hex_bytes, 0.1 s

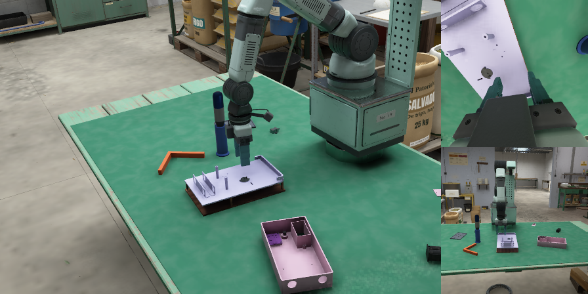R 9 772 1398, 0 100 -1, -22 1 98, 56. Camera 854, -4 46 89, 100 8 0

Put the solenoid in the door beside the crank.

7DF9187FB7FF8058CF627
